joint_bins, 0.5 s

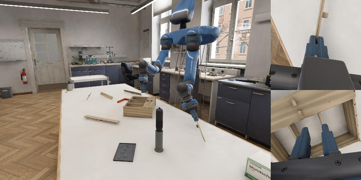R joints -39 51 58 5 -100 85, 571 206 182, 5 15 -99, 71 70 14, 26. L joints 42 21 85 -28 -90 5, 408 645 74, -14 51 -85, 74 -52 -43, 4. Torso joints 637. Base. Camera 1129 1381 501, -37 -90 -23, -92 38 -2

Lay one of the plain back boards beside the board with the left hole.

128 128 129 128 128 128 70 128 128 129 128 127 128 0 128 128 128 128
